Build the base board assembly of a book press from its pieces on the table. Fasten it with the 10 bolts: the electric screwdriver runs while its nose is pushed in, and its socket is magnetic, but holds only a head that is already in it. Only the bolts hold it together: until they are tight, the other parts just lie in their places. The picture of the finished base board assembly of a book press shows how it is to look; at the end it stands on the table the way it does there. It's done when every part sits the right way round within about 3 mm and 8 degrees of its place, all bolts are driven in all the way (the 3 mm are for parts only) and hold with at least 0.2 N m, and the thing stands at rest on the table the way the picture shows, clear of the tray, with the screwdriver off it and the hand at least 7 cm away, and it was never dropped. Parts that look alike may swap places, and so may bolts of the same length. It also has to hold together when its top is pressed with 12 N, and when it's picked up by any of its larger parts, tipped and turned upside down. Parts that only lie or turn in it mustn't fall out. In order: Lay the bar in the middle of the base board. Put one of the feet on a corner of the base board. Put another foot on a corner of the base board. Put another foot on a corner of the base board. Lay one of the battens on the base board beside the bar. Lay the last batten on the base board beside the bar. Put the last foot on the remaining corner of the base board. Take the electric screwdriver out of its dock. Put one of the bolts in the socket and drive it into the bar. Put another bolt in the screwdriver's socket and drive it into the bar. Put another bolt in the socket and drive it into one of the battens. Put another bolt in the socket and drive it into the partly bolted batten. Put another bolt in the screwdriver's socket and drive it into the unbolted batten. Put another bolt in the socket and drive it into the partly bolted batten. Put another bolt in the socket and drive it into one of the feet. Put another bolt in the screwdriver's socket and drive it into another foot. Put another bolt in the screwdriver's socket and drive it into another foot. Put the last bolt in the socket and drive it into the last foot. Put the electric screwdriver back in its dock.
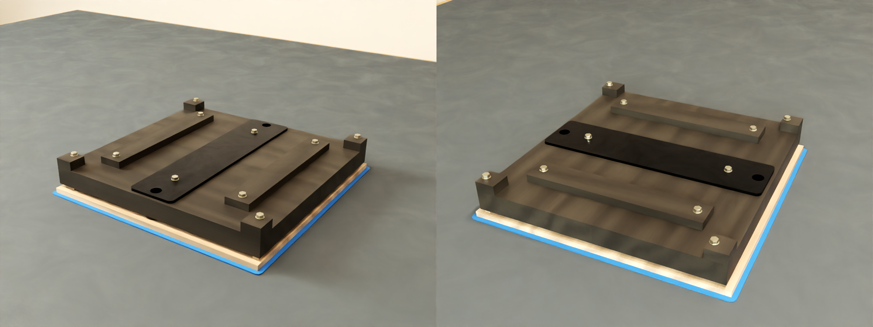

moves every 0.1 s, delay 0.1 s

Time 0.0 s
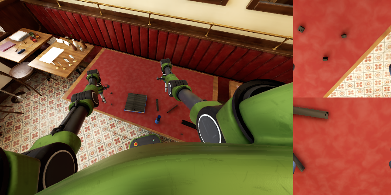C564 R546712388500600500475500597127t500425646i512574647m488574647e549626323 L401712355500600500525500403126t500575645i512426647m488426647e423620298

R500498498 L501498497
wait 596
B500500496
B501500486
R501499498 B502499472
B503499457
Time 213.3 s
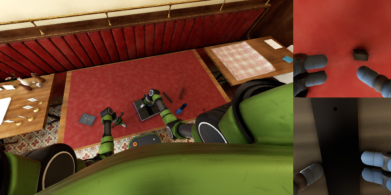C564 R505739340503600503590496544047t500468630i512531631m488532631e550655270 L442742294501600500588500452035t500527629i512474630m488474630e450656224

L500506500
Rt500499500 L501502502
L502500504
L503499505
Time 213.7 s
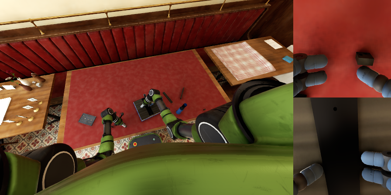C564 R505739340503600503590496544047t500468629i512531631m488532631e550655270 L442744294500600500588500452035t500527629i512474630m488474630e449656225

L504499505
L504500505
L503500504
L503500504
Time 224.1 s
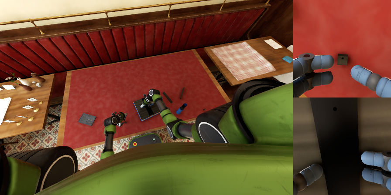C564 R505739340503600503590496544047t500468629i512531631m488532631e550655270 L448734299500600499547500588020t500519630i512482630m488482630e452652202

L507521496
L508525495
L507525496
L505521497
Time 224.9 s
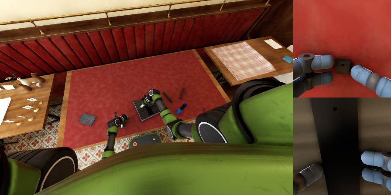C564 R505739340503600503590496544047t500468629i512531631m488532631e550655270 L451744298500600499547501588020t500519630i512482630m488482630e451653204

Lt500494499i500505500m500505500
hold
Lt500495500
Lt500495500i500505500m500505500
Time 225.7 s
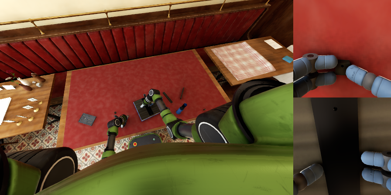C564 R505739340503600503590496544047t500468629i512531631m488532631e550655270 L451745298500600499547500588010t500513628i512486631m488486630e451653204

Lt500497499
hold
L500499500t500497499i500504498
L501497500t500497499m500504498
Rt500499500 L501491500i500505498
L501484499t500496498i500505498m500505498
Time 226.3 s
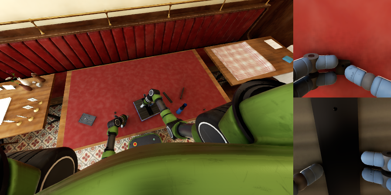C564 R505739340503600503590496544047t500468629i512531631m488532631e550655270 L451744298500600500547500588008t500512628i512487631m488487631e451653204

L500477499t500495497m500505498
L500473499t500494496i500505497
L500471499t500493496i500506497m500506497
L500470500
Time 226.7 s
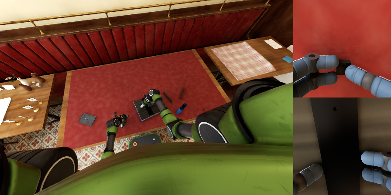C564 R505739340503600503590496544047t500468629i512531631m488532631e550655270 L451739298500600499547500588008t500513629i512487631m488487631e451652202

L500474499t500492496
L500482499
hold
Rt500499501 Lt500492495
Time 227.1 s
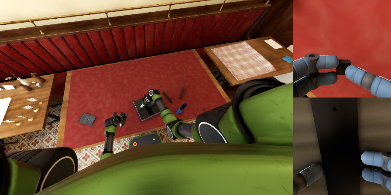C564 R505739340503600503590496544047t500468629i512531631m488532631e550655270 L451730298500600499547500588008t500512629i512487631m488487631e451652200

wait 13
Rt500500501
hold
hold
hold
R502496500501500499500 L503498504500502500500
R503485502502499496500 L507494514500506500500
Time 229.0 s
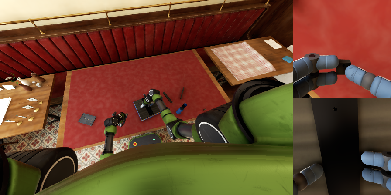C564 R505739340503600503590496544047t500468629i512531631m488532631e550655270 L451730298500600499547500588008t500512629i512487631m488487631e451652200

R507472507505497492500 L513493528500511500500
R511458513508495487500 L519495543500517500500
R517451518511493483500 L524498555500521499500
R520447522513492480500 L528501563500524499500
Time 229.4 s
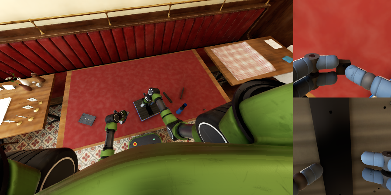C564 R507730343511599508587486547047t500468630i512531631m488532631e550656268 L455729307500600499557501582008t500512629i512487631m488487631e449655211

R523446525514491478500 L529502566500525499500
R523446526514491478500 L530503567500525500500
R523447527514491478500 L530503566501525500500
R523447526513492478500 L530504566501525499500
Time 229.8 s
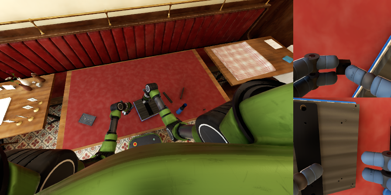C564 R513716349528593523579464550047t500468630i512531631m488532631e550655268 L462730324500600499574501567008t500512629i512487631m488487631e448656228

R521451524512492479500 L527505559501523499500
R518458520510494482500 L521509546500519499500
R513469514508495487500 L514510530500513499500
R508481508 L508508515
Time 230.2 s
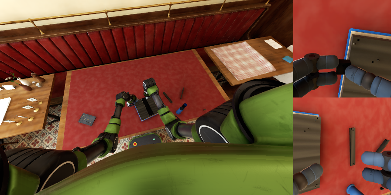C564 R520701358544581538564442550047t500468630i512531631m488532631e548655270 L470732343500600499589500546008t500512629i512487631m488487631e450653252

hold
R501496500501500498500 L501501501501501500500
hold
hold
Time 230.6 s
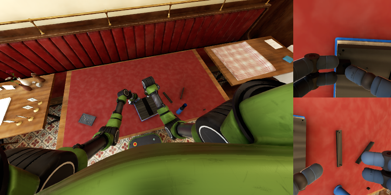C564 R522696360549576542559435549047t500468630i512531631m488532631e547655270 L472734347501600499591500541008t500512629i512487631m488487631e450652258

R500500500
hold
hold
hold
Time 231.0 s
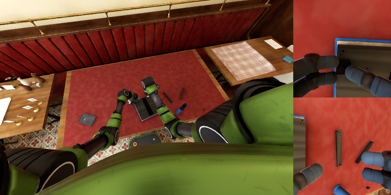C564 R522696360549576542559435549047t500468630i512531631m488532631e547655270 L472734347500600500591500541008t500512629i512487631m488487631e450652258

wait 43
L500500499
L498502501500499500500
L497504504501498499500
L496506506501497499500
L497506506502497498500
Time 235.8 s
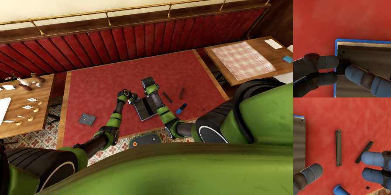C564 R522696360549576542559435549047t500468630i512531631m488532631e547655270 L471734348501600500591500541008t500512629i512487631m488487631e450651259

L498505504501498499500
L499504502
L499503500
L500503499
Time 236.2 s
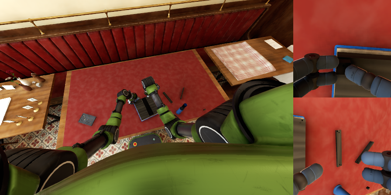C564 R522696360549576542559435549047t500468630i512531631m488532631e547655270 L471737349502600501590498544008t500512629i512487631m488487631e450651260

L500502499
hold
L500501499
hold
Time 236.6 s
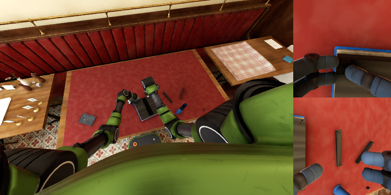C564 R522696360549576542559435549047t500468630i512531631m488532631e547655270 L471737350502600501590498544008t500512629i512487631m488487631e450651260

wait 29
L500500499
L500499499
Lt500496497i500504498m500504498
Lt500499500i500501500m500501500
L500498499t500501500i500499500m500499500
Lt500503500i500497500m500497500
Lt500505500i500495500m500495500
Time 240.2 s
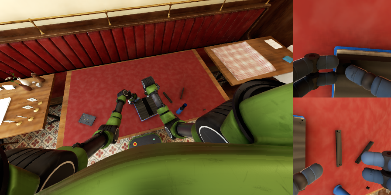C564 R522696360549576542559435549047t500468630i512531631m488532631e547655270 L471737349502600501590498544008t500513629i512487631m488487631e450651260

Lt500506500i500494500m500494500
Lt500505500
hold
hold
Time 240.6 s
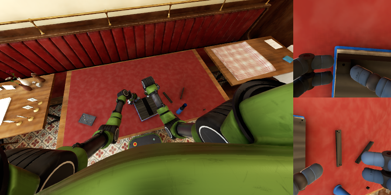C564 R522696360549576542559435549047t500468630i512531631m488532631e547655270 L471737349502600501590498544020t500519629i512481631m488481631e450651260

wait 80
L499497498t500505500i500495500m500495500
L496491494500502500500t500507500i500493500m500493500
L490485487500503500500
L479485474500506500500
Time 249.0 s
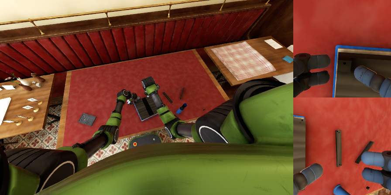C564 R522696360549576542559435549047t500468630i512531631m488532631e547655270 L470736349502600501590498543031t500525629i512476631m488476631e450651260

L469488462500509500500
L462494453500511501500
L459497449500512501500
L458499448499512501500
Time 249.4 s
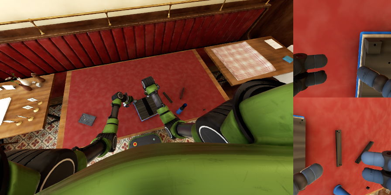C564 R522696360549576542559435549047t500468630i512531631m488532631e547655270 L461732338502600501594498535036t500527629i512474631m488474631e448654249

L458500448499512501500
L458501448499512501500
L458502448499512501500
L458502448499512501500
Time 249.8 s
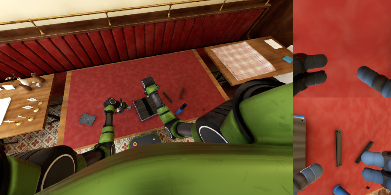C564 R522696360549576542559435549047t500468630i512531631m488532631e547655271 L448733322501600501597498522036t500527629i512474631m488474631e447656237

L457502448499512501500
L458502448499511501500
L458502448499511501500
L458502449499512501500
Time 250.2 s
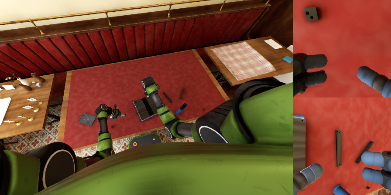C564 R522696360549576542559435549047t500468630i512531631m488532631e547655271 L436733306501600501599499510036t500527629i512474631m488474631e449656228

L460503450499512501500
L465502457499510501500
L473502466499507501500
L484501479
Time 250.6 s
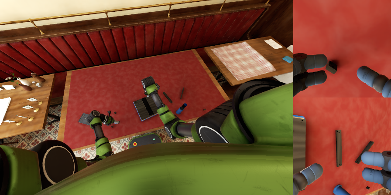C564 R522696360549576542559435549047t500468630i512531631m488532631e547655271 L423734290501600501600499498036t500527629i512474631m488474631e453656222

L492500489
L497500496499501501500
hold
hold
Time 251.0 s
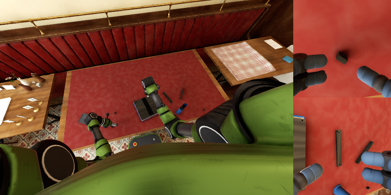C564 R522696360549576542559435549047t500468630i512531631m488532631e547655271 L421734288500600500600500496036t500527629i512474631m488474631e453656222

hold
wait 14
L498500498
L493504495501500500500
L486508492
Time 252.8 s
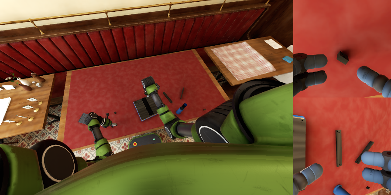C564 R522696360549576542559435549047t500468630i512531631m488532631e547655271 L421734288500600500600500496036t500527629i512474631m488474631e453656222

L480513489
L478515488
L481516489
L487516492
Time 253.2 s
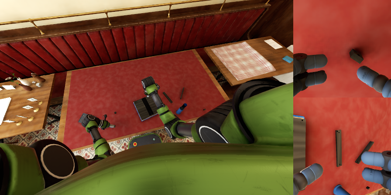C564 R522696360549576542559435549047t500468630i512531631m488532631e547655271 L415738285501600501600500496036t500527629i512474631m488474631e453656224

L493516495
L497513498
L500508500
L501504501
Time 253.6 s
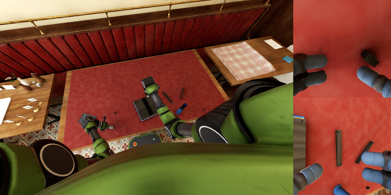C564 R522696360549576542559435549047t500468630i512531631m488532631e547655271 L412743283500600500600500496036t500527629i512474631m488474631e451656226

L502501502
L503500503
L504500504
L504500505
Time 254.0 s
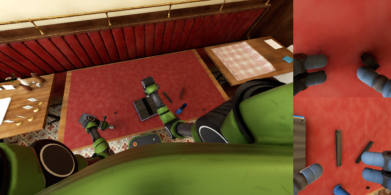C564 R522696360549576542559435549047t500468630i512531631m488532631e547655271 L413744284500600500600500496036t500527629i512474631m488474631e451656227

L504499505
L504499505
L504499504
L504497503
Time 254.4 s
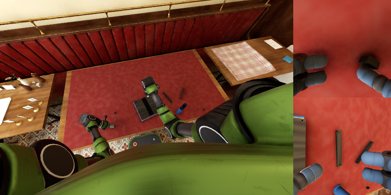C564 R522696360549576542559435549047t500468630i512531631m488532631e547655271 L414744286500600500600500496036t500527629i512474631m488474631e450656227

L504492503
L507486504
L514482507
L520481510
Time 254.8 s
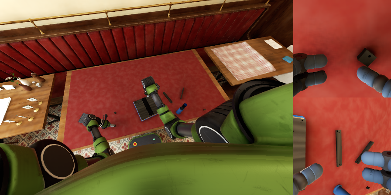C564 R522696360549576542559435549047t500468630i512531631m488532631e547655271 L415741287500600500600500496036t500527629i512474631m488474631e450656227

L523483512
L521486510
L515491507
hold
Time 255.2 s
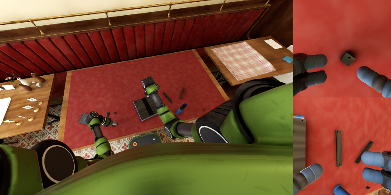C564 R522696360549576542559435549047t500468630i512531631m488532631e547655271 L421736291500600500600500496036t500527629i512474631m488474631e452656224

hold
hold
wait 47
L501499499501502501500t500495500i500505500m500505500
L501495499504506502500
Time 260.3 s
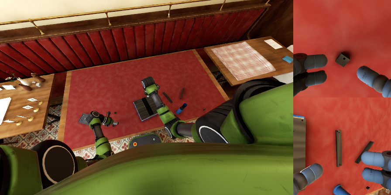C564 R522696360549576542559435549047t500468630i512531631m488532631e547655271 L423736291500600500600500496036t500527629i512474631m488474631e452656224

L501492498508513504500i500505500m500505500
L501491498508524505500t500499500i500501500m500501500
L501492498507534505500t500497499i500502499m500502499
L501493498505541506500t500494497i500505498m500504498
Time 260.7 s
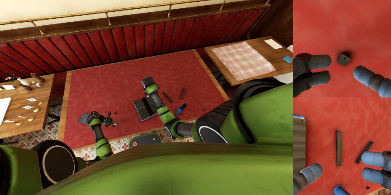C564 R522696360549576542559435549047t500468630i512531631m488532631e547655271 L423734291497600507598505481026t500522629i512479631m488479631e454656221

L501494498504544507500t500491496i500507497m500507497
L502495498503544508500
L503496497503544508500t500495499i500505499m500505499
L503498496502544508500t500505504i500497502m500497502
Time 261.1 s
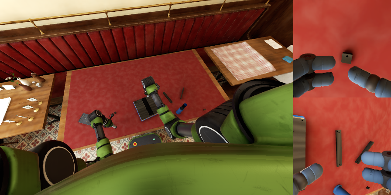C564 R522696360549576542559435549047t500468630i512531631m488532631e547655271 L423732291495599514582512444013t500515626i512484628m488484628e453656220

L504499495500545508500
L504500495498545508500m500496502
L504501495496545507500
L503502496495545506500
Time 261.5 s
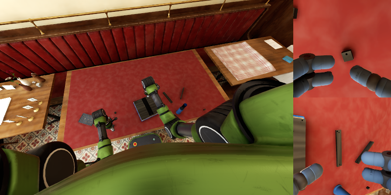C564 R522696360549576542559435549047t500468630i512531631m488532631e547655271 L424732290494598518546519413019t500519629i512482630m488482630e453656219

L503502496494545505500
L503502496493545505500
L503502496492544504500
L503502496491544503500
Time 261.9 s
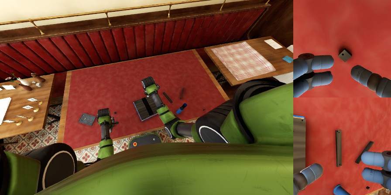C564 R522696360549576542559435549047t500468630i512531631m488532631e547655271 L425733289496599514494514401021t500519630i512482630m488482630e451656218

L503502497491541501500
L502501498490535499500
L502501498490526498500
L501500499492516499500
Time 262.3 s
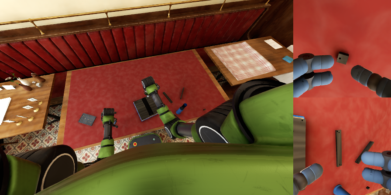C564 R522696360549576542559435549047t500468630i512531631m488532631e547655271 L425734288499600507457506410021t500519630i512482630m488482630e450656218

hold
hold
L500500499500501500500
hold
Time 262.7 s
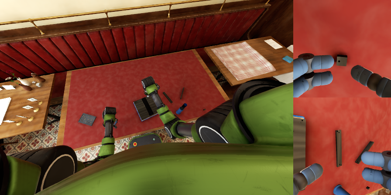C564 R522696360549576542559435549047t500468630i512531631m488532631e547655271 L426734288501600500444500417021t500519630i512482630m488482630e450656221

hold
hold
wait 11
L500501500
L497510502
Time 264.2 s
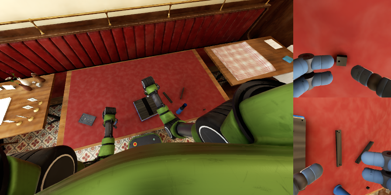C564 R522696360549576542559435549047t500468630i512531631m488532631e547655271 L425734288501600500444501417021t500519630i512482630m488482630e450656220

L494518505
L493524505
L493524505
L496521503
